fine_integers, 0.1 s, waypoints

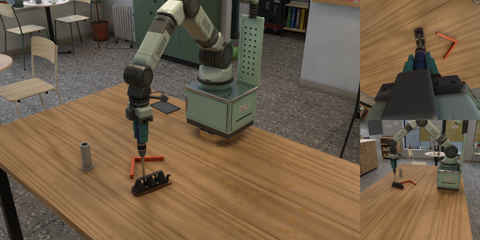R 530 67 227, 2 -1 -100, -24 -97 0, 31. Camera 1294 986 883, -65 -62 -45, -69 73 -1
52989,6694,22734,31143,-3767,342,3114

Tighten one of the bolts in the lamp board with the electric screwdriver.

52905,6697,21813,31139,-3764,381,0
